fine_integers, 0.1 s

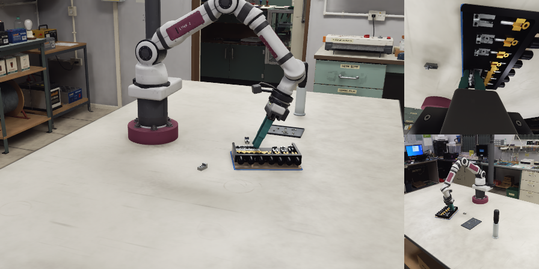R 367 -34 40, -38 -15 -91, 36 -93 1, 12. Camera 661 -1350 532, -32 89 -33, 94 34 1
36721,-3405,3964,29430,5493,-6288,1214

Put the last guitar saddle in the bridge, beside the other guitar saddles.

36681,-3434,4465,29428,5489,-6289,1214
